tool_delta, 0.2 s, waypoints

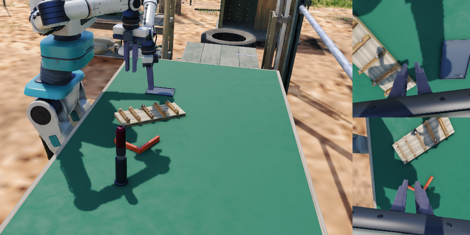R -148 551 1426, 0 100 1, 97 0 -24, 18. L -79 748 1705, 11 99 -6, 4 5 100, 18. Base. Camera 1598, 3 47 88, 100 -6 0

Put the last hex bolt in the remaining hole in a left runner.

R500500501 L491522503500510485500 B500500500
